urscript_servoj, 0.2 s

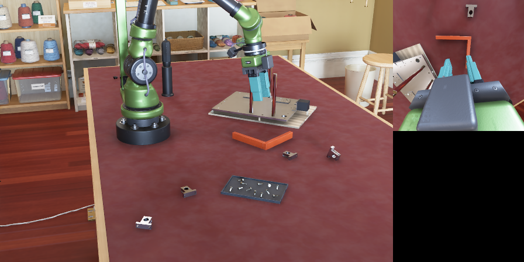R joints -9 7 -30 120 -16 51 14, 338 -138 147, 13 -15 -98, -72 -69 1, 37. Camera -162 -1522 617, 20 91 -37, 98 -22 -1
servoj([-0.1643, 0.1215, -0.5265, 2.0949, -0.2740, 0.8897, 0.2511])
rq_move(154)

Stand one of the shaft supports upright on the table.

servoj([-0.0671, 0.2480, -0.5434, 2.0648, -0.1470, 0.7641, 0.2063])
